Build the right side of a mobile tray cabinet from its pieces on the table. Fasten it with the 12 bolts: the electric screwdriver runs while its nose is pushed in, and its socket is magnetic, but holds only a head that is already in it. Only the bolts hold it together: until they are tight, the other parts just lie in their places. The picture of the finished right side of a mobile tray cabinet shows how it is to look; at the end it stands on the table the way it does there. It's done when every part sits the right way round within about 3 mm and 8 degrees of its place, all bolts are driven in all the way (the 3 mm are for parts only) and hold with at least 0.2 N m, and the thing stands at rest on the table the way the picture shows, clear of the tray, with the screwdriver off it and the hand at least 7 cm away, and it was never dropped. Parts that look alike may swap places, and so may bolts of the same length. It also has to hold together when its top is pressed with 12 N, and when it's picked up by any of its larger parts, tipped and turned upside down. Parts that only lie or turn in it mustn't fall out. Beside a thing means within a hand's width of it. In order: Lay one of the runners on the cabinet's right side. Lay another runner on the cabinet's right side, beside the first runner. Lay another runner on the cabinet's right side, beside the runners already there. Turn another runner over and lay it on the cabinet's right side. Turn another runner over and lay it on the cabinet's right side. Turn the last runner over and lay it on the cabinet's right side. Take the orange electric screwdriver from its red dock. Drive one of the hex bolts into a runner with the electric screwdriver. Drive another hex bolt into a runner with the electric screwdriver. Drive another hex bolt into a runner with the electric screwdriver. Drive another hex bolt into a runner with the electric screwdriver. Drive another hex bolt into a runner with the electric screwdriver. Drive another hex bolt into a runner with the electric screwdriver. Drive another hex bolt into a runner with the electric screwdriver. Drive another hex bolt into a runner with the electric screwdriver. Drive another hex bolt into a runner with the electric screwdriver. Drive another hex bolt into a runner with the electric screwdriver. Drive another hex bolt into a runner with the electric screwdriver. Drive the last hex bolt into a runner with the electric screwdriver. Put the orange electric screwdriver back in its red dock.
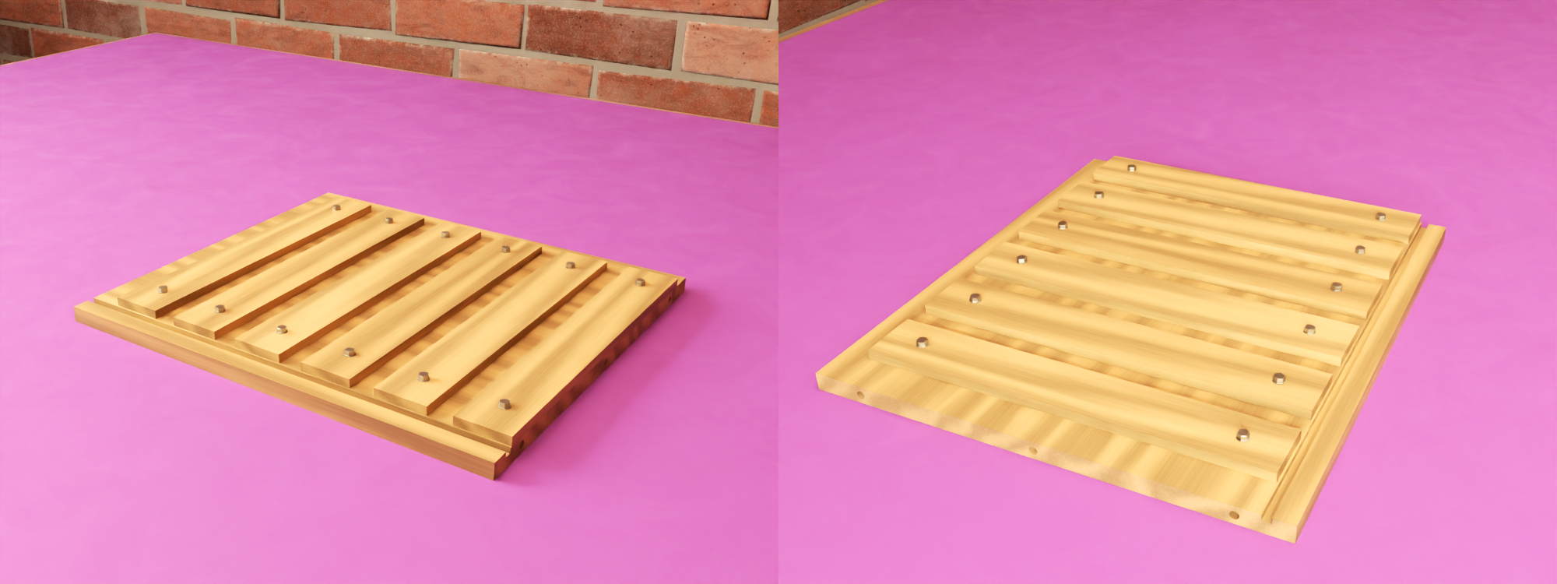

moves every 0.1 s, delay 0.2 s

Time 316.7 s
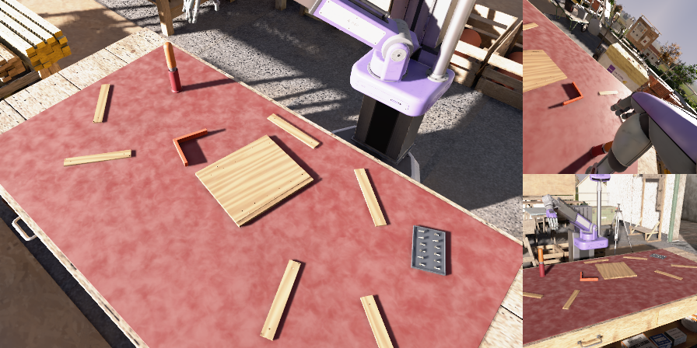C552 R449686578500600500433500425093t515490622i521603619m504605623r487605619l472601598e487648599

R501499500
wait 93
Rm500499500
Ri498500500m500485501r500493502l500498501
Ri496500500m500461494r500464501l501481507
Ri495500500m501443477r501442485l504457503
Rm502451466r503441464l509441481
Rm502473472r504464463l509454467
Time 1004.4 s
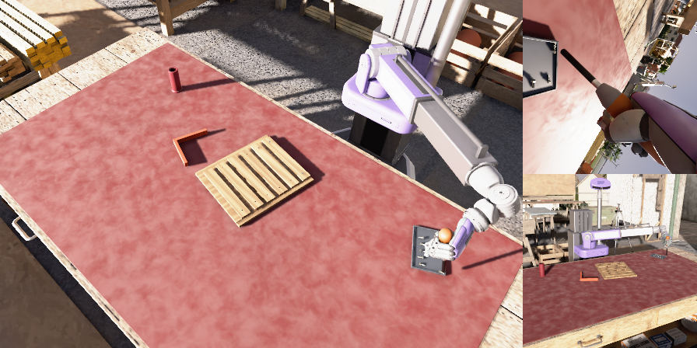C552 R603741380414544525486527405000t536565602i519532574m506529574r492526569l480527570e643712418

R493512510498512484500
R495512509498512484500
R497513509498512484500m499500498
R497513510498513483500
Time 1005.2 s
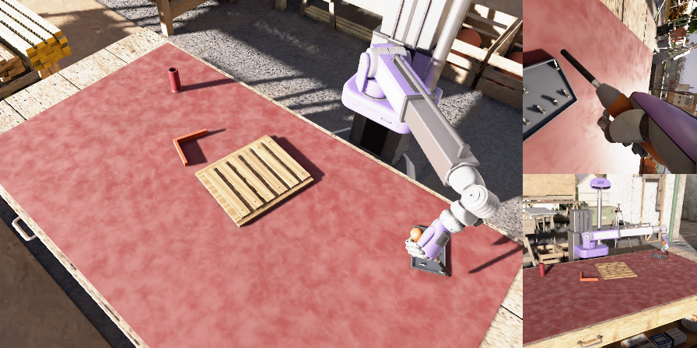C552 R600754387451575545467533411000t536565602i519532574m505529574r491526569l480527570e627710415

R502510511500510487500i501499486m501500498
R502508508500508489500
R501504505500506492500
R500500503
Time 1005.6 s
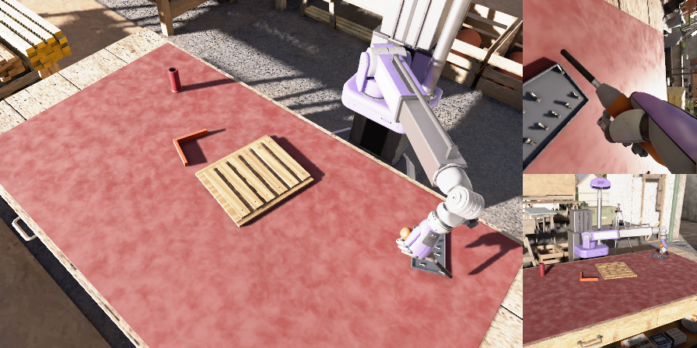C552 R601760391471581551461538416000t536565602i519532574m505529574r492526569l480527570e622710415

hold
hold
R500498501
hold
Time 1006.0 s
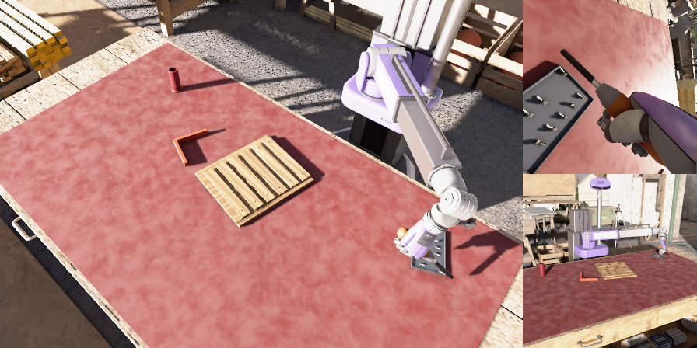C552 R602762392479583552460542418000t536565602i519531573m506529574r492526569l480527570e619711415

hold
Rl504500482
hold
Ri502499487
Rl503500482
R500498501499500500500
Rm499501498
hold
R500497501i501499486
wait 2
Rm500500499
hold
Rm501499499
Rr500503483
Ri500499486
Rm500500498
hold
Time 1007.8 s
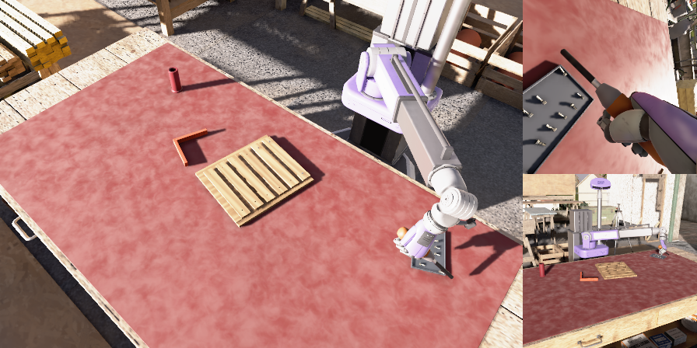C552 R602762392479583552460541418000t536565602i519531573m506529574r492526569l480527570e619711415

Rl502500482
R498499503499500499500
R495501506498501498500
R491504511497501497500l503500482
R488508516497501495500
R486510518496500495500
R485509518496500495500
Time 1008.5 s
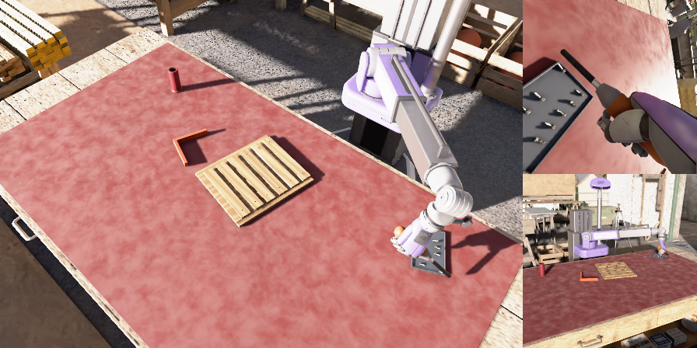C552 R599763395482584550460541418000t536565602i519531573m506529574r492526569l480527570e615712420

R487506515497501496500t498505497
R492503510498501497500i501499487
R497501504
R501501501
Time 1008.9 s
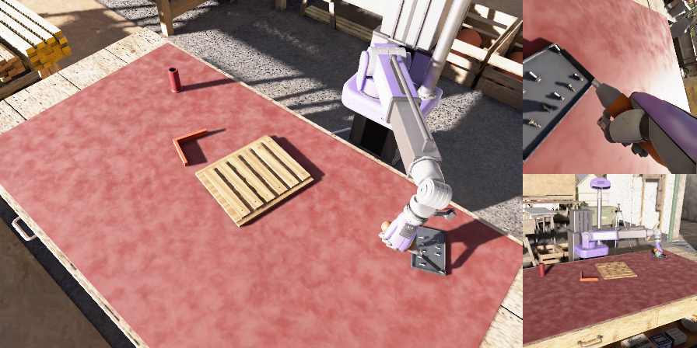C552 R594768401488587548462540417000t536565602i519531574m506529574r492526569l480527570e608715427

R501502501
R501503501
R500502501
R501501501
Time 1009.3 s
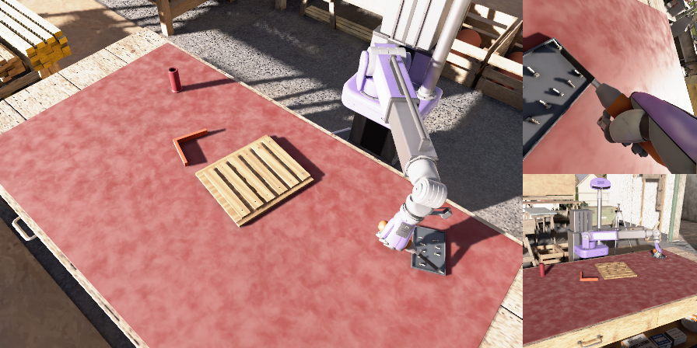C552 R594769401488587547462540417000t536565602i519531574m506529574r492526569l480527570e608716427

R500499500
R500499499l504500482
R500499498
R500498498
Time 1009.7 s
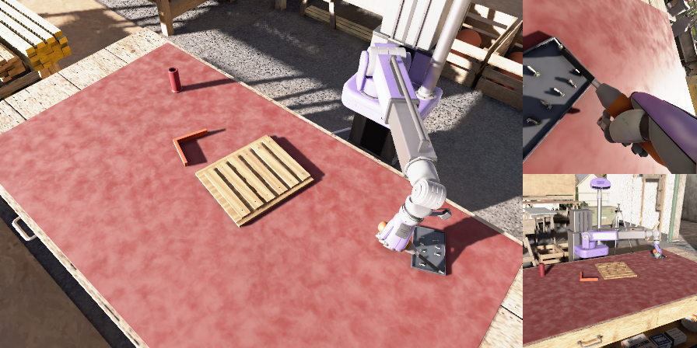C552 R594770401488588547462540416000t536565602i519531574m506529574r492526569l480527570e608717427

R500498498l503500482
hold
hold
hold
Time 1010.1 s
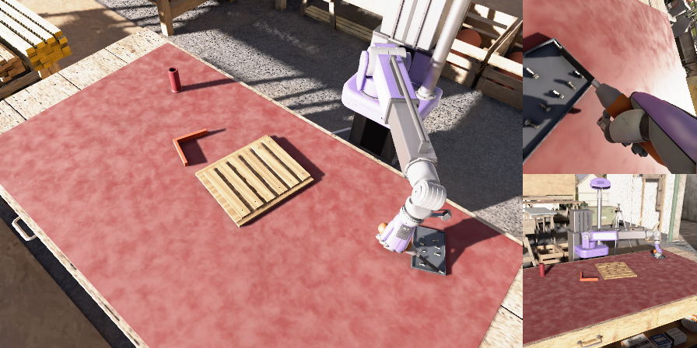C552 R594770400488588547463540416000t536565602i519531574m506529574r492526569l480527570e608717426

Rt497506497
hold
Rr500503482
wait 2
R499499501
R499499502m499501498
R500499502l502500482
R501499501
R502499500m500500498
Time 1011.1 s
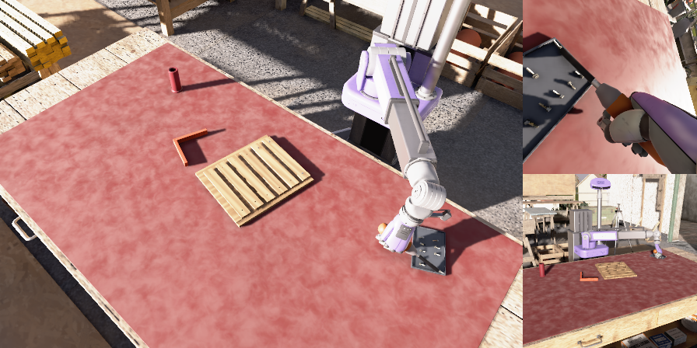C552 R594770400488588546463540416000t536565602i519531574m505529574r492526569l480527570e608717426

R503499499l503500482
Rt498506496
R501499500500500501500
R499500498496498503500m501500498
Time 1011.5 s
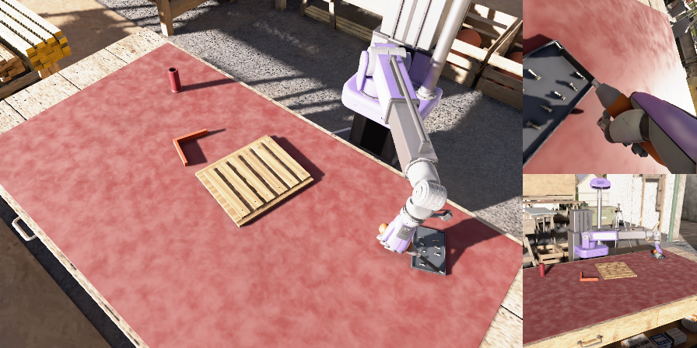C552 R595770400489588546463540416000t536565602i519531573m505529574r492526569l480527570e609717426

R498500496491495506500
R498500497492496506500
Rm500499498
hold
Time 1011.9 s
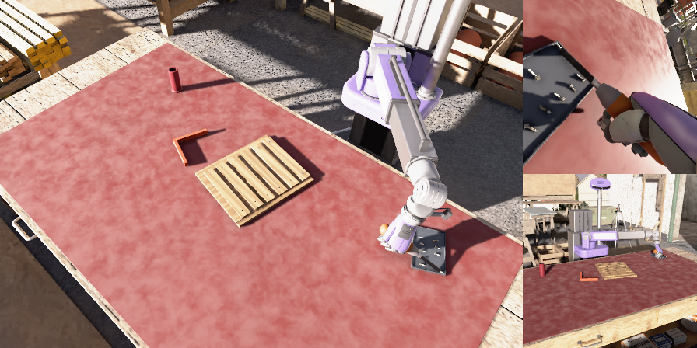C552 R595771398483591539466532411000t536565602i519531573m506529574r492526569l480527570e610718429

hold
R499499501500501501500
Rl503500482
hold
Ri502499487
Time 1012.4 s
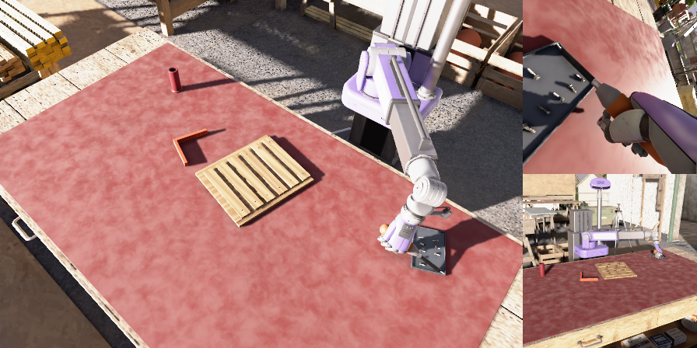C552 R594771398482591537466529411000t536565602i519531573m506529574r492526569l480527570e610719431

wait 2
R501498501t498506496
R502498501i501499487m500500498
R503498502503502500500
R504497504508505497500t498506497
R503497504510505496500
Rr499503482
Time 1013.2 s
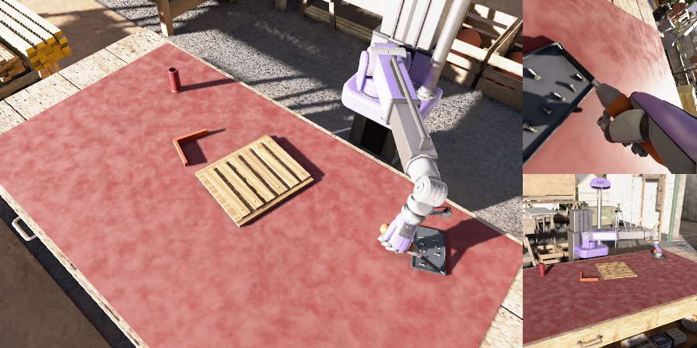C552 R595771398483591538465530411000t537566601i519531573m506529574r492526569l480527570e610719430

R501498501503501499500
Ri500499487
hold
hold
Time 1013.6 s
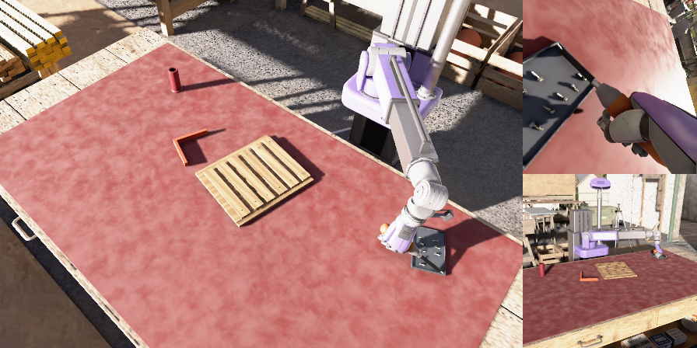C552 R596770400489588546463540416000t537565602i519531574m506529574r491526569l480527570e609717426

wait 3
R499499501r500503482
R497499502
R495499501496498503500
R495499498490495506500
R495500496486493509500t497507496i501499487
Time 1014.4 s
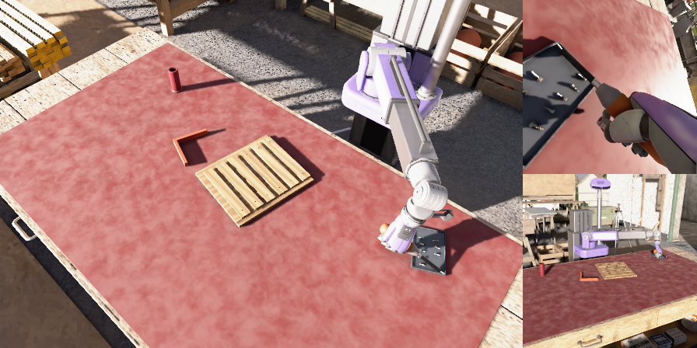C552 R596771400489588547463540416000t537565602i519531573m506529574r492526569l480527570e609717426

R495500495485492509500
R498499496489494507500
R502499497
R504498498
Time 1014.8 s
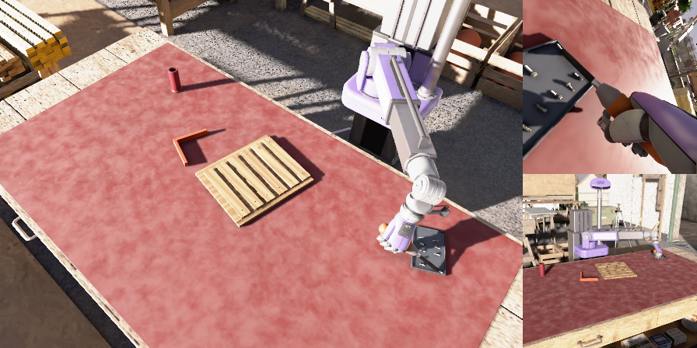C552 R593771397478593531468523408000t536565602i519531573m506529574r492526569l480527570e610720434

R503498499499500501500
R501498499496498503500
R500500497491495505500l504500482
R497500498491495505500
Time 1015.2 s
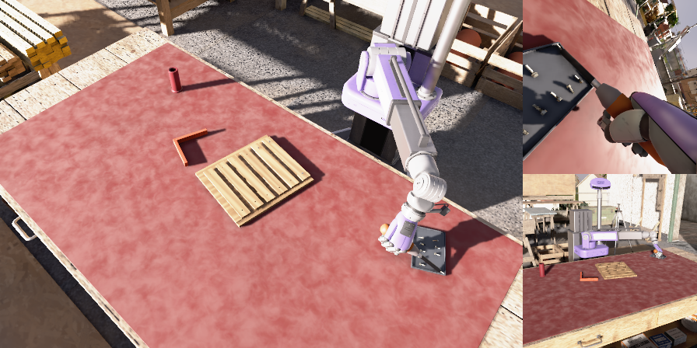C552 R594771396474593525470517406000t536565602i519531574m506529574r492526569l480527570e612721436

R495499500m500501499
R494498500495497504500l503500482
R495497498490495507500t498506497
R499497497490495506500
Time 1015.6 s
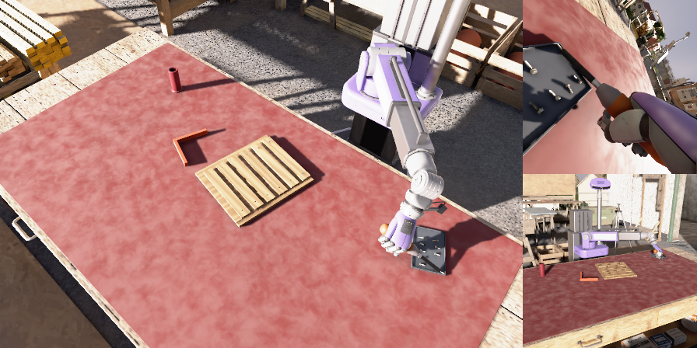C552 R592771394469594514475507403000t536566602i519531573m506529574r492526569l480527570e612724441

R503498497494497504500
R504498498m500500498
R503499499
R502499498496498502500
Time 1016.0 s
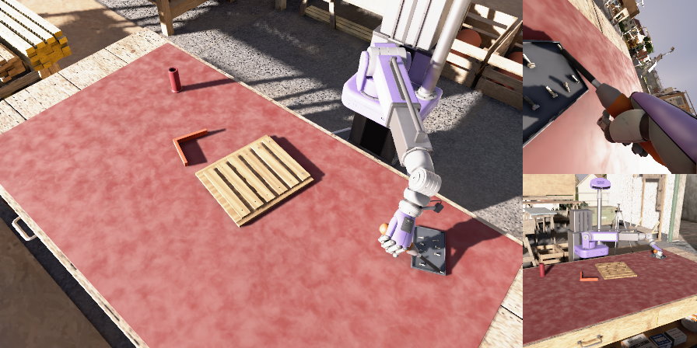C552 R592771393462593503481495402000t536565602i519531573m506529574r492526569l480527570e613726445

R501499496491495505500m500499498
R498498498491495505500l503500482
R495499501
R495498501495497504500
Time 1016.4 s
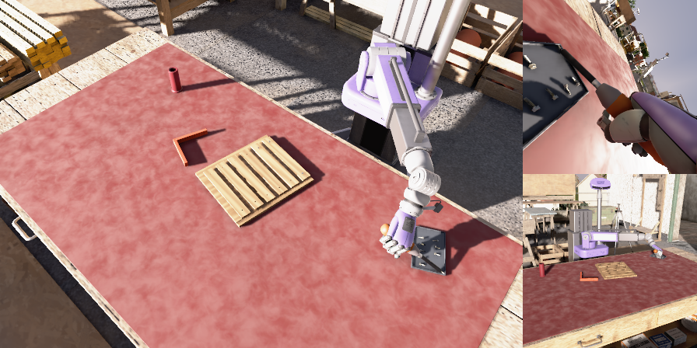C552 R592770391460591494485487402000t536565602i519531573m505529574r492526569l480527570e613729448

R495497499490495507500r500503483
R499497497490494506500
R503499497t497506496
R504499497498499501500
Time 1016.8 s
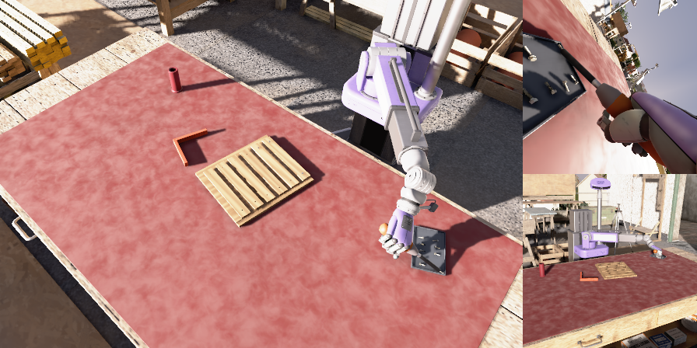C552 R590770390455588482492476403000t536565602i519531573m505529574r492526569l480527570e612733453

R503498499499500501500
R502498498496498503500
R501497496492495506500t498506496
R499496496492495506500
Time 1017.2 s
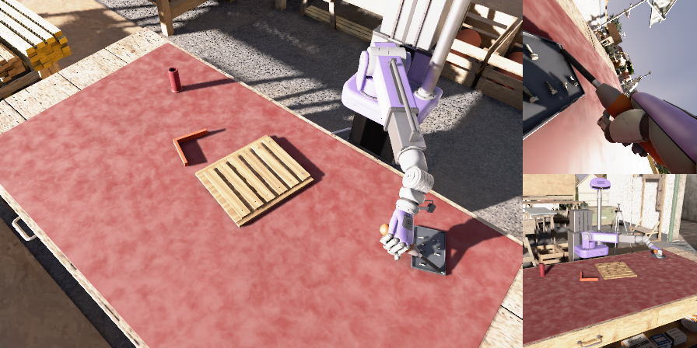C552 R591770389455586478494473404000t536566602i519531574m505529574r492526569l480527570e612733453

R497495499
R497495501
R498494503t498505497
R499492503
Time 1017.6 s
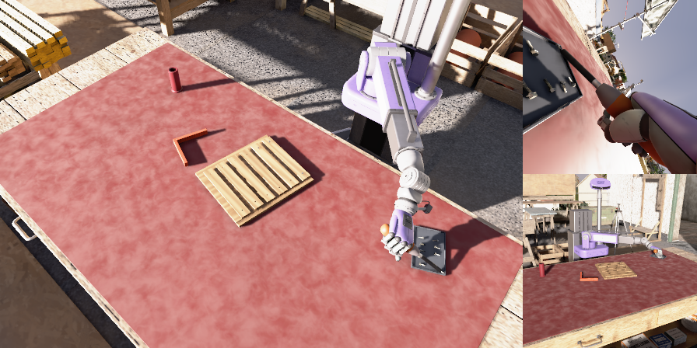C552 R590769387452582468501464407000t536566601i519531574m505529574r492526569l480527570e612736455

R500491502m500500498
R502491502502501500500
R505491502504503501500
R509488501509505502500
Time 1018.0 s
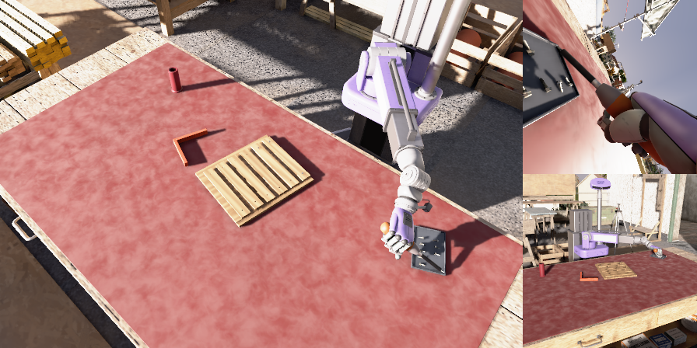C552 R590767388451581468501464407000t536566601i519531574m505529574r492526569l480527570e612735456

R514486500513507503500
R517484499516508504500
R518484498517509504500t498505498
R518484497517509504500
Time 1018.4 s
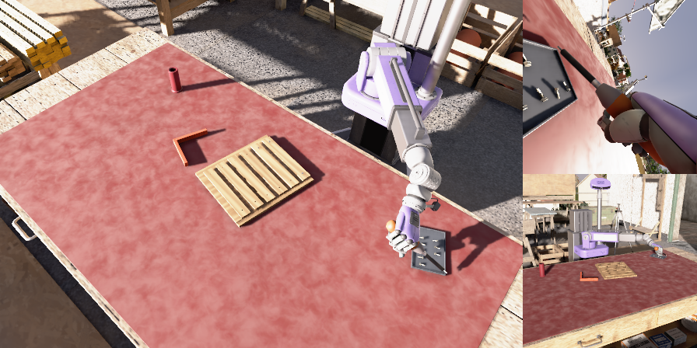C552 R593763388447582480497474403000t536566601i519531574m505529574r492526569l480527570e617729451

R520483496516509505500
R516485497514508504500
R512487497511506502500i502499487
R506491499506504501500
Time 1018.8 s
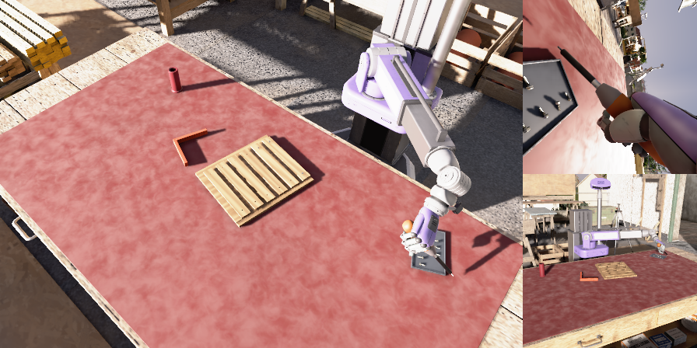C552 R599758388440580505486495401000t536565602i519531574m505529574r492526569l480527570e628720439

Rm500501499l502500483
Ri501499487
R500498501500500499500
hold
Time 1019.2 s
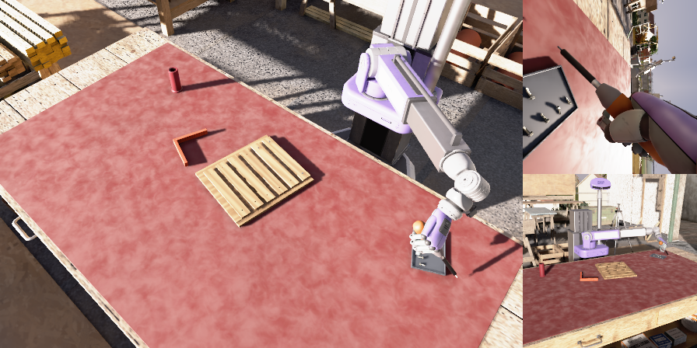C552 R603755387438577516480504402000t537565602i519531574m505529574r492526569l480527570e633716432

Rt498505496m500500498l503500482
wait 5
Rm500499498
hold
Ri500499487l503500482
Rt497505498
hold
hold
hold
Ri501499487
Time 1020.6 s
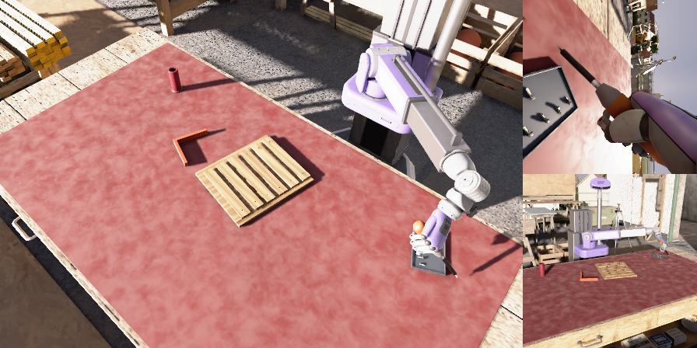C552 R603755387439577516480505402000t536565602i519531573m505529574r492526569l480527570e633716432

hold
hold
hold
hold
hold
hold
Rt498505497
Rm500500499
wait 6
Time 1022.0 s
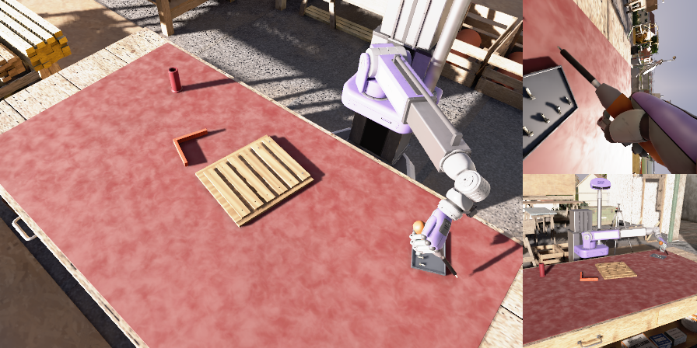C552 R603755387439577516480505402000t536565602i519531574m505529574r492526569l480527570e633716432

hold
Rm500500498
Ri502499487
hold
hold
Ri501499487
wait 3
Rt498505497
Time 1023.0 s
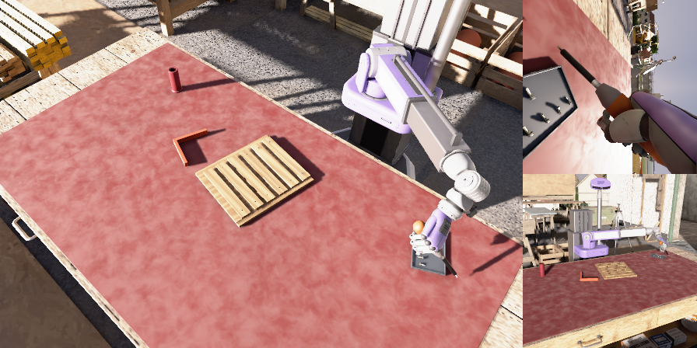C552 R603755387439577516480505402000t536565602i519531574m505529574r492526569l480527570e633716432

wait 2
R498494502
R496490505500500500500
R488486511501500501500
R480484518502501502500m501501498
R470481527503502504500
R464479535504502505500
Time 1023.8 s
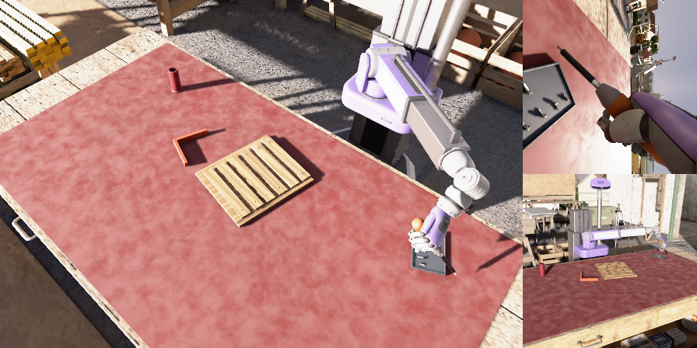C552 R601752389438577517480505402000t536565602i519531574m505529574r492526569l480527570e632714434

R460480538505502505500i500499487m500500498
R460480537506502505500
R458482535507502506500
R458483534507503506500
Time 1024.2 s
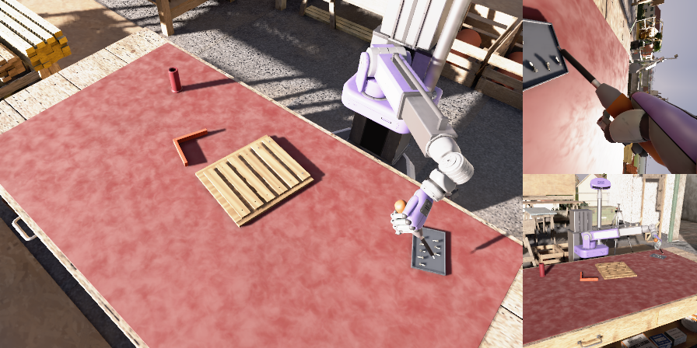C552 R585744403433571523477510403000t536565602i519531573m506529574r492526569l480527570e620708445

R458486536506503505500
R457488538506503505500
R457489538507503505500i501499487
R456488538507503505500m499499498
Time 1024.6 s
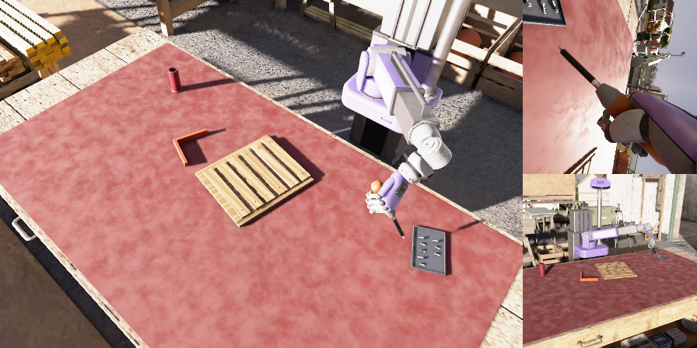C552 R568739417429563531473516405000t536565602i519531573m506529574r492526569l480527570e608705454

R455488538507503504500
R453489538508503504500
R455492537508503504500
R456493537508503504500
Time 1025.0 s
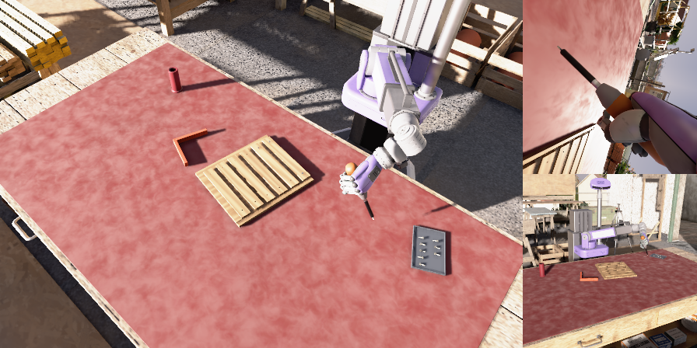C552 R550734432426555539468523408000t536565602i519531573m505529574r492526569l480527570e596704463

R456495538508503504500
R457498536508503504500
R457500534508503503500
R456500533508504503500m501500499
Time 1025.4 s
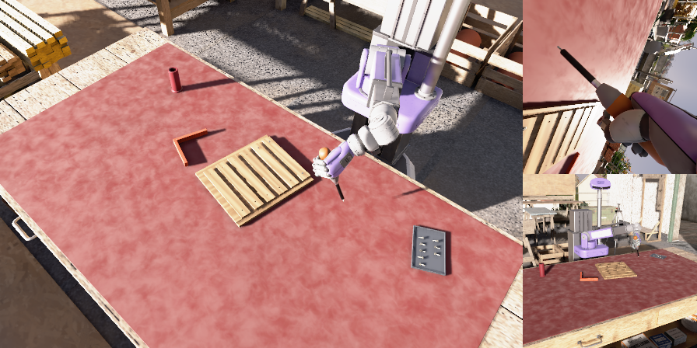C552 R534732445425546547464531412000t536565602i519531573m505529574r492526569l480527570e586704469

R460502530507503502500
R467505525506503502500
R478506517504502501500
R488506510
